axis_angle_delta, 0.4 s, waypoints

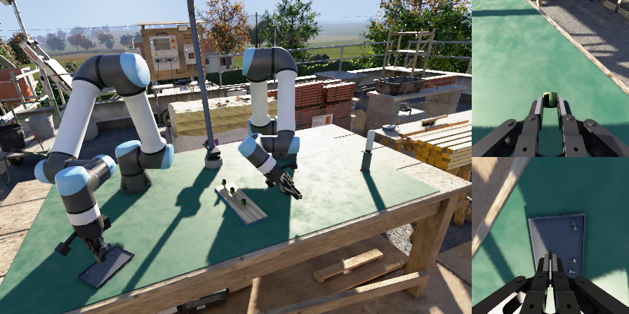R 584 -530 70, -1 0 -100, -79 -62 0, 2. L 533 197 72, 38 58 -72, 83 -56 -2, 19. Camera 1313 -317 676, -85 29 -43, 35 94 -5

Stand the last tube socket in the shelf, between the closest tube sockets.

right gripper: 0.0
left position: -4.6 -4.6 0.7; rotation: -0.01 0.84 -0.54 27.0; gripper: 0.0
